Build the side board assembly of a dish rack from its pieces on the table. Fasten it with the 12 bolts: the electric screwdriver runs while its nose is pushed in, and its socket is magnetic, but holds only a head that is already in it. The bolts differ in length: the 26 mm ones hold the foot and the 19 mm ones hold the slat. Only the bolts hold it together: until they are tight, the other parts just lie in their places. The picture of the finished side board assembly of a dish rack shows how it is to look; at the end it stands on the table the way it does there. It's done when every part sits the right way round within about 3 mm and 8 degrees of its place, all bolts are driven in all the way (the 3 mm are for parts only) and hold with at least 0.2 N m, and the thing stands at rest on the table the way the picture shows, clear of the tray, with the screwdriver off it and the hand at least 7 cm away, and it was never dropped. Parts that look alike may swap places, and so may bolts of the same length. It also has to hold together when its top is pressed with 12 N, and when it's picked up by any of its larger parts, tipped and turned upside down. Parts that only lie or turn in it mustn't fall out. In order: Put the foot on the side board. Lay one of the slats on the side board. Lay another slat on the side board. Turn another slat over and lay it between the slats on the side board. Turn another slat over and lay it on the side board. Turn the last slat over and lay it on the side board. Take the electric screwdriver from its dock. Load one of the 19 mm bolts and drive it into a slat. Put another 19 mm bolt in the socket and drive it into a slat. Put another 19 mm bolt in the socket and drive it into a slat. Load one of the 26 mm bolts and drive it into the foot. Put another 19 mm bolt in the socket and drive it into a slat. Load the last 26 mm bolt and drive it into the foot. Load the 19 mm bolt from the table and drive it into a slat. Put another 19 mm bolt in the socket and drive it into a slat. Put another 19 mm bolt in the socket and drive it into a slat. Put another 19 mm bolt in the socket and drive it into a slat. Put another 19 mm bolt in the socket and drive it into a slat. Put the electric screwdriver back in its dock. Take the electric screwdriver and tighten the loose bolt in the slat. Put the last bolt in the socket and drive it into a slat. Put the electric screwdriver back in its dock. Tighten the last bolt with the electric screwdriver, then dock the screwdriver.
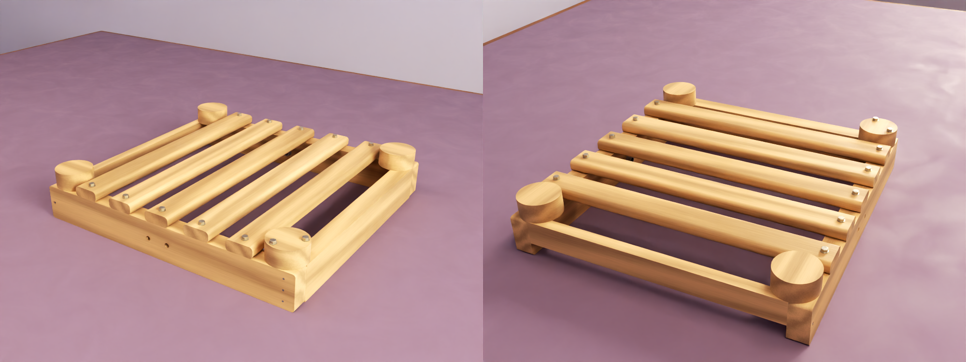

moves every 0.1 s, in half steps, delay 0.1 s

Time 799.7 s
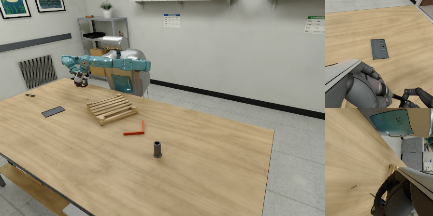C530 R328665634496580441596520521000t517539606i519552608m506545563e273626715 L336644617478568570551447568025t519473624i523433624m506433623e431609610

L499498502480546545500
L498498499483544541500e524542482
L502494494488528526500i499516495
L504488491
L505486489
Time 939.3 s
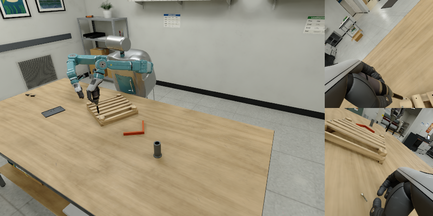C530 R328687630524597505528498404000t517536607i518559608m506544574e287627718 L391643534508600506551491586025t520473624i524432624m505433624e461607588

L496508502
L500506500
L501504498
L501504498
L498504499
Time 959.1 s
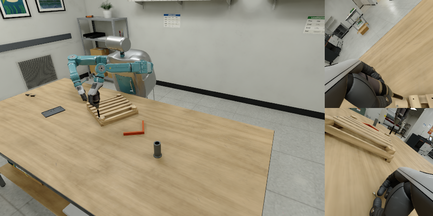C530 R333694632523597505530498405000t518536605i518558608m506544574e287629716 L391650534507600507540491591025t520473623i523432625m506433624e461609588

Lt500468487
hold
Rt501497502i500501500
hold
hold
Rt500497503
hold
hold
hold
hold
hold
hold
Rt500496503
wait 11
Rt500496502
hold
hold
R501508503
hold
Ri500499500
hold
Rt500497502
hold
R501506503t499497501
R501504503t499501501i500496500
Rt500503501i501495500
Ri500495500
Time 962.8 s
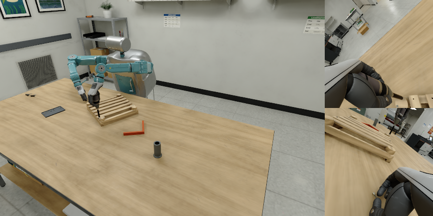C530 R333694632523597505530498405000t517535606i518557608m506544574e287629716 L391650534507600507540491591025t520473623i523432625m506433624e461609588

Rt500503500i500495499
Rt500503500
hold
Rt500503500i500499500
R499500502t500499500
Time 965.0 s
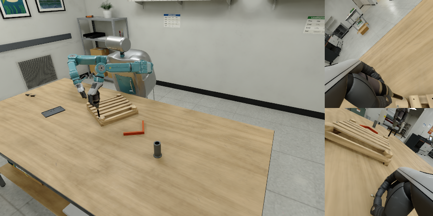C530 R333688632524597506530498404000t518539606i520551608m507545563e287628718 L391649534507600507540491591025t520473623i523432625m506433624e461608588

R489484491502508489500 L493460507503502502500
R483482486504510486500 L484456513504502505500i499517494
R478478483507514483500 L475454524503504509500
R474474478506516480500e500494493 L467456536506506513500
R471472474508518477500 L458460546509508515500e496486507
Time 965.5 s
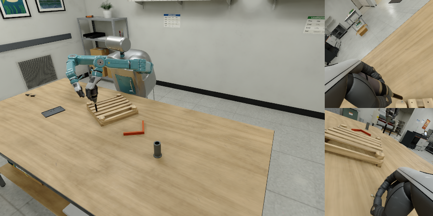C530 R330684629535594506521498402000t518539606i520551608m507545563e287628718 L387639537503600509542491590025t519473623i524432624m506433624e459605589

R466470471513520473500 L447468556511508519500t500468487
R465470470515522469500 L437474567511510524500
R464474467514522468500 L431486572511510527500
R464472464514522468500 L431490572513510528500e498506499
R464470467514522468500e500510474 L429492575513512528500
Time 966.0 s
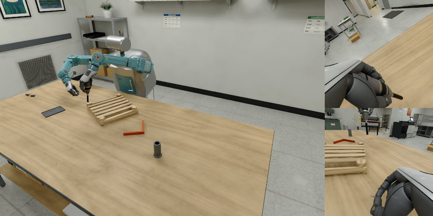C530 R322675621559581507503506400000t518539606i520551608m507545563e288627713 L372632553485597518551491586025t519473623i524433624m506433624e457604590

R468472469514522468500 L430496578512512529500e492510497
R465484470515522469500e500514474 L427508572513510528500t501468487
R471476471513520473500 L429494573511510531500e487510498
R474488478513516477500e501514477 L429504575510510528500
R475484479510512480500 L431504572509510527500e481514500
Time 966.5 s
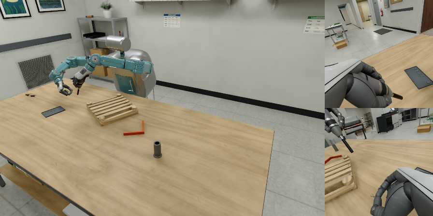C530 R314668613580560503488521403000t518539606i520551608m507545563e289629706 L352631573464588531561497579025t519473623i524433624m506433624e454608589

R479494484509510482500e501518479 L438518565508508524500
R485490486506508487500 L446512558505506522500
R489500491505506492500 L453520546506504516500e477518499
R493496493503502495500 L461516534504504512500
R498498499502500497500 L473516523502502508500
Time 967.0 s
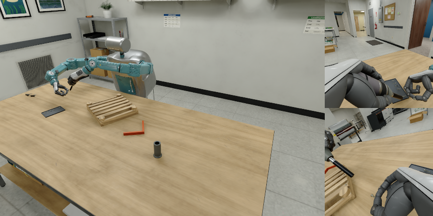C530 R309665608588548500483530406000t518539606i520551608m507545563e289632701 L335635590449577540566505575025t519473623i524433624m506433624e448613588

L481516514
R500500500 L489512510
L493506503
Lt502468487
L500498500
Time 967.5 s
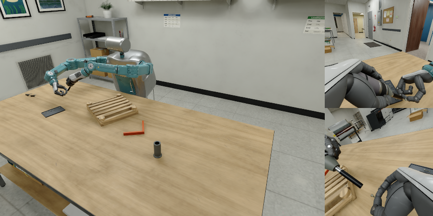C530 R309665608589546500484531406000t518539606i520551608m507545563e290632700 L330638594447574541566506575025t519473623i524433624m506433624e445615589

hold
hold
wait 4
Rt501504498
hold
hold
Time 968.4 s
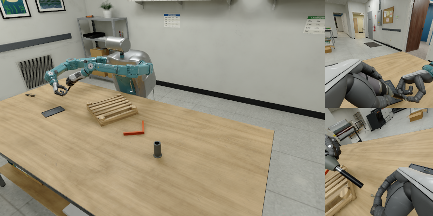C530 R309665608588547500484531406000t518539606i520551608m507545563e290632700 L330638594447574541566506575025t520473623i524433624m506433624e445615589

Rt501504497
hold
Li497517494
hold
hold
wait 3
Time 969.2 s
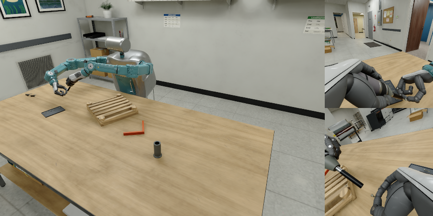C530 R309665608588547500484531406000t518539606i520551608m507545563e290632700 L330638594447574541566506575025t520473623i524433624m506433624e445615589

hold
hold
Lt502468487
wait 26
L499500502
L497504505
L495508508
L492510512
L491512511
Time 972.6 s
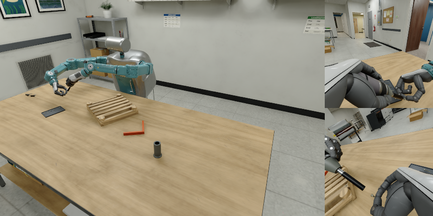C530 R309665608588547500484531406000t518539606i520551608m507545563e290632700 L329640595447574541566506575025t520473623i524432624m506433624e444616589

L490512508
L491510506
L492506505
L495504504
L496502502
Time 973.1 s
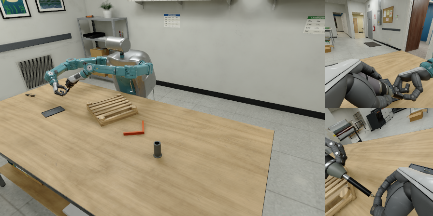C530 R309665608588547500484531406000t518539606i520551608m507545563e290632700 L327642597447574541566506575025t520473623i524432624m506433624e441617589

L497502501
Lm499515493
hold
hold
hold
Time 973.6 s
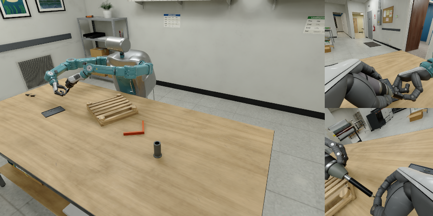C530 R309665608588547500484531406000t518539606i520551608m507545563e290632700 L326643597447574541566506575025t520473623i523432624m506433624e441617589

Lm500514493
hold
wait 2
L499500502488514507500e507504497
L499500502472534517500
L500500500461544523500
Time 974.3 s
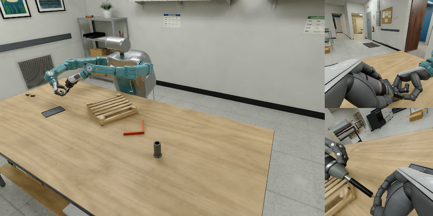C530 R309665608589547500484531406000t518539606i520551608m507545563e290632700 L326643597447574541569510572025t520473623i523432624m506433624e441618589

L500498500459546523500
L499496502459548523500
L499496502460548524500
Ri500497499 L501498503471534519500
L502500501
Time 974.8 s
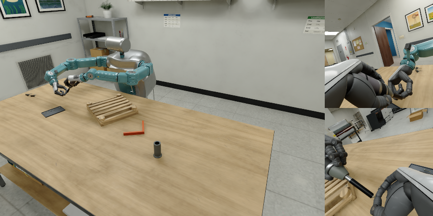C530 R309665608588547500484531406000t518539606i520551608m507545563e290632700 L326643598447577535585545528025t520473623i523432624m506433624e443630587

L503500499508490495500
L501502498528468483500e509442501
L499500497539456477500t502469487
L498500499540452476500
Ri501496498 L498500499541452474500
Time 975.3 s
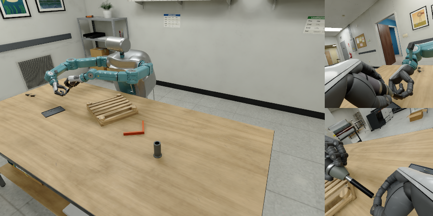C530 R309665608588547500484531406000t518539606i519551608m507545563e290632700 L326644597447576537582536544025t520473623i523432624m506433624e444623587

L500498500541452474500
Rt501505497 L499498502540452476500
L501498503540452476500e475466520
Re502506501 L502498504541452477500
L502500504541452477500t501469487
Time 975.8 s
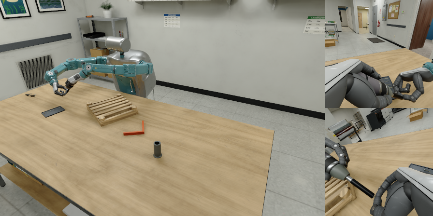C530 R309665608589547500484531406000t518539606i520551608m507545563e290632700 L325644598446573542558496581025t520473623i523432624m506433624e439613591

L502502501540454476500
L502500501540454476500
L502500501528466483500
L498498499513486492500
L498498499491512503500
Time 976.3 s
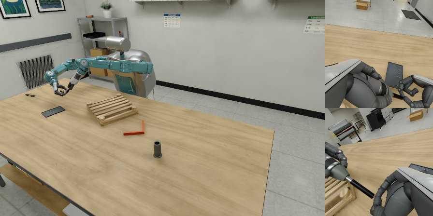C530 R309665608589547500484531406000t518539606i520551608m507545563e290633700 L326644598443569544518458589025t520473623i523432624m506433624e431609597

L498498499470534516500e524504485
L500498500461544523500
L500498500460548524500
L500498500460548524500
L500498500459546523500e529522481
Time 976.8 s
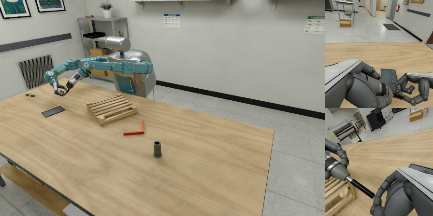C530 R309665608589547500484531406000t518539606i520551608m507545563e290633700 L325644598446572543546483587025t520473623i523432624m506433624e436611593

L503496499470532516500
L507494497487514508500
L510490495
L512488493
Rt500505497 L512486493501500498500
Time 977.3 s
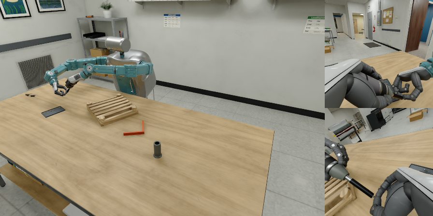C530 R309665608588547500484531406000t519538606i520551608m507545563e290633700 L326643597446574541566507575025t520473623i523432624m506433624e442615590

L513482492
L515480488
Rt500504499i501496497 L516482487t500469487
L511488490
L505494496
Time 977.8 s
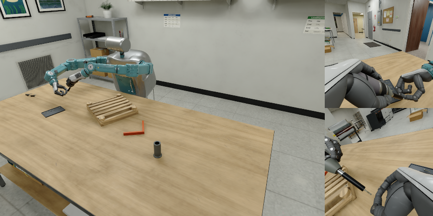C530 R309665608588547500484531406000t518540605i520550608m507545563e290633700 L330639595447574541566506575025t520473623i523433624m506433624e445614589

hold
hold
hold
hold
L500498500
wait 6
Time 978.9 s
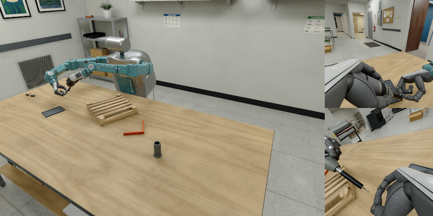C530 R309665608588547500484531406000t518540605i521550608m507545563e290633700 L330639594447574541566506575025t520473623i523433624m506433624e445614589

hold
hold
Lt501469487
hold
hold
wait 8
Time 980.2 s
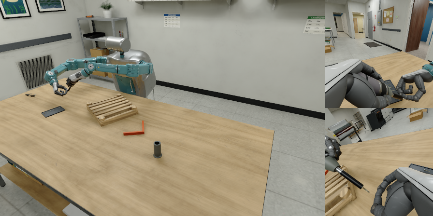C530 R309665608588547500484531406000t518540605i521550608m507545563e290633700 L330639594447574541566506575025t520473623i523433624m506433624e445614589

hold
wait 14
R494498501 L504494498
R487498501 L509490494498500499500
R477496499501502506500t499502499i499499498m500499503 L518484488498500496500
R469498496502504511500t499499501i499503500m500498507 L526482479495502492500e518482502
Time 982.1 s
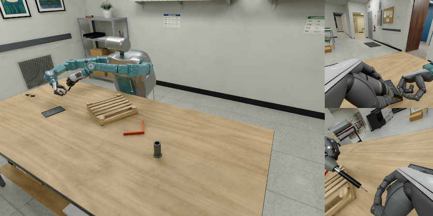C530 R307665608588547500484531406000t518540605i521550608m507545563e290633700 L331638593447574541566506575025t520473623i523433624m506433624e446614589

R462500489505508522500t500496501i499507500m500499507e504486491 L539480470492502487500
R456506483505514532500t500496501i499505500m500500505 L547478464488502485500
R452514478505520544500t500496500i499505500m500501505 L556482451487502480500
R453514477505522551500 L564480442483504475500e527476503
R458520477504526553500 L572486437481504471500
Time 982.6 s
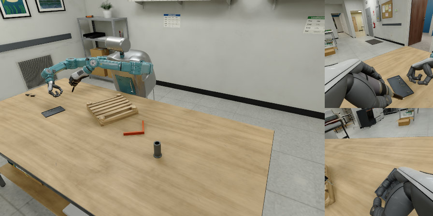C530 R296667604575566494467529410000t518537606i519557608m507543572e290629698 L342634584457583535568504573025t520473623i523433624m506433624e452610589

R460528474503528554500e506460499 L572494434481502471500
R461532472498530554500 L572500434481502471500
R463532473496530550500 L569504438479504470500
R467540478495526544500 L570512436480504468500
R470542480496522538500 L567516438482504469500e512490503
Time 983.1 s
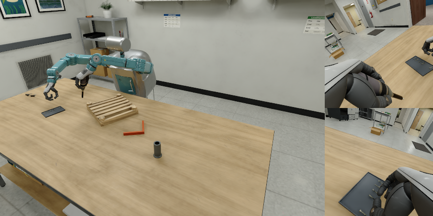C530 R284675597533592481437507423001t518536606i518559608m507544574e292620697 L362633567482596520571499571025t520473623i523433624m506433624e457605589

R480538487496516528500 L559518446484502473500
R488534492496510517500 L548522455485502478500
R492530497497506508500e496524495 L537530462489502481500
R496520499 L529530471491502485500
L518524483494500491500e508502498
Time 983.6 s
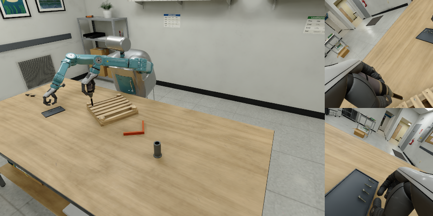C530 R278685593510596475428490432001t518536606i518559608m507544574e293620693 L377640552505600507571492570025t520473623i523433624m506433624e460605589

R500500500500500500500 L512518493496500495500
R500500500 L504516498
L501512498
hold
hold
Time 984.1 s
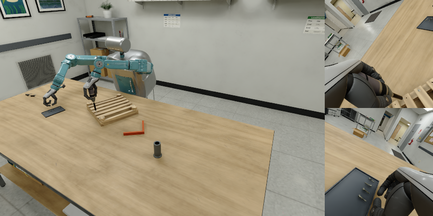C530 R277686593509596475427490432001t518536606i518559608m507544574e293622693 L380646550510599504571490570025t520473623i523433624m506433624e461606588

hold
hold
hold
hold
hold
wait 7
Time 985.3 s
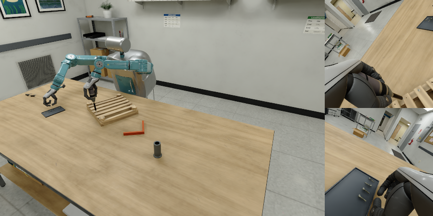C530 R277686593509596475427490432001t518536606i518559608m507544574e293622693 L381646550510599504571490570025t520473623i523433624m506433624e461606588

hold
hold
Lm500514494
hold
hold
Li497518494
hold
Li498518494
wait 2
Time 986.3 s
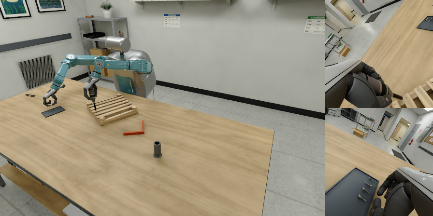C530 R277686593509596475427490432001t518536606i518559608m507544574e293622693 L381646550510599504571490570025t520473623i523432624m506433624e461606588

hold
hold
hold
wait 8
L495502504
L492508509
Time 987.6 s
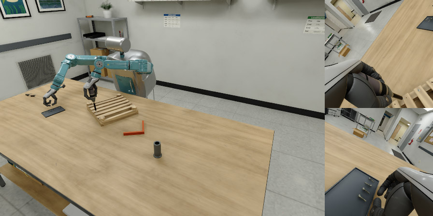C530 R277686593509596475427490432001t518536606i518559608m507544574e293622693 L380646550510599504571490570025t520473623i523432624m506433624e461606588

L492512509
L495508504
L498506499
hold
L501502498
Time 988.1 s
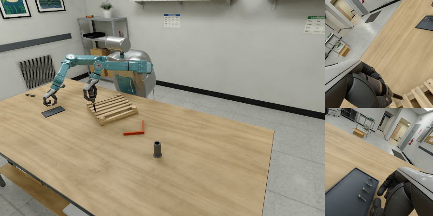C530 R277686593509596475427490432001t518536606i518559608m507544574e293622693 L379649551510599504571490570025t520473623i523432624m506433624e461607588

L499502497
L498502499
L500502500
hold
hold
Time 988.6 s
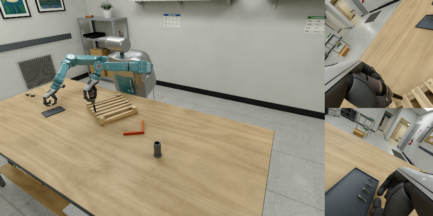C530 R277686593509596475427490432001t518536606i518559608m507544574e293622693 L379650551510599504571490570025t520473623i523432624m506433624e461608588

hold
hold
L500498500
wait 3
L500500500
L500506500
L500508500
L502508501
L503504502
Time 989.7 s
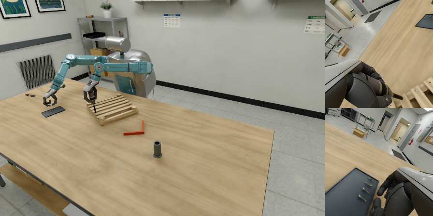C530 R277686593509596475427490432001t518536606i518559608m507544574e293622693 L379651551510599504571490570025t520473623i523432624m506433624e461609588

L499502502
L496500499
L499500497
L503500499
L502502504
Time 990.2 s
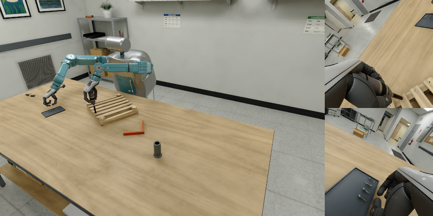C530 R277686594509596475427490432001t518536606i518559608m507544574e293622693 L379652551510599504571490570025t520473623i523433624m506433624e461609587

L499502504
L498504499
hold
L503504499
L504506501
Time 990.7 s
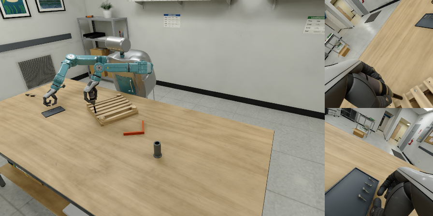C530 R277686594509596475427489432001t518536606i518559608m507544574e293622693 L379652551510599503571491570025t520473623i523433624m506433624e461609587

L503506499t500469488
L498510499
L498512499
L500514500
L500514500t500469487
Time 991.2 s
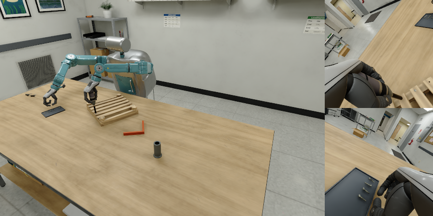C530 R277686594509596475427489432001t518536606i518559608m507544574e293622693 L379653551509599503571491570025t519473624i523433624m506433624e461610587

L501514498
L501514498
hold
hold
L500514500
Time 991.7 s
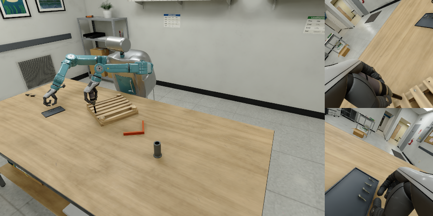C530 R277686594509596475427489432001t518536606i518559608m507544574e293622693 L379653551509600503571491570025t519473623i523433624m506433624e461610587

Lt501469487
hold
hold
hold
hold
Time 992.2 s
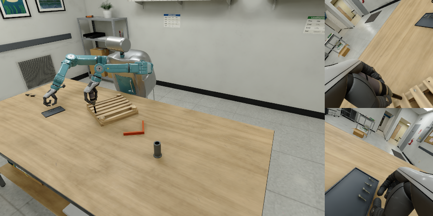C530 R277686594509596475427489432001t518536606i518559608m507544574e293622693 L379653551510599503571491570025t519473623i523433624m506433624e461610587

hold
hold
hold
hold
L501512498
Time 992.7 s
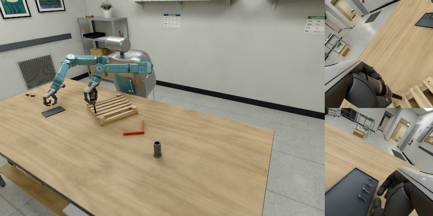C530 R277686594509596475427489432001t518536606i518559608m507544574e293622693 L379653551510599503571491570025t519473623i523433624m506433624e461610587

hold
L501512498
hold
hold
hold
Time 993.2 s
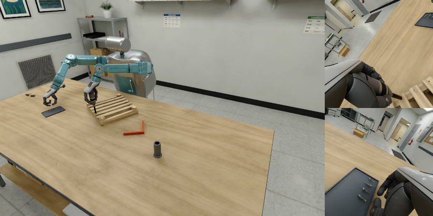C530 R277686594509596475427489432001t518536606i518559608m507544574e293622693 L379653551509599503571491570025t519473623i523433624m506433624e461610587

hold
hold
hold
hold
hold
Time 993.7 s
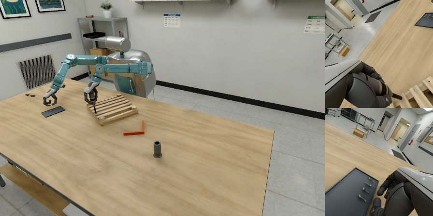C530 R277686594509596475427489432001t518536606i518559608m507544574e293622693 L379654551509599503571491570025t519473623i523433624m506433624e461610587

L500512500
L500516500
L501518498
L501520498
hold
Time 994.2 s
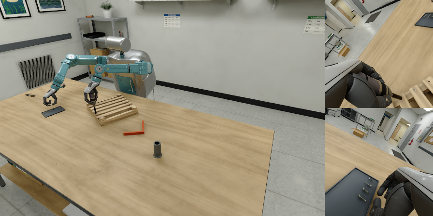C530 R277685594509596475427489432001t518536606i518559608m507544574e293622693 L379654551509600503571491570025t519473623i523433624m506433624e461610587

L501522498
L501524498
hold
hold
L501524498
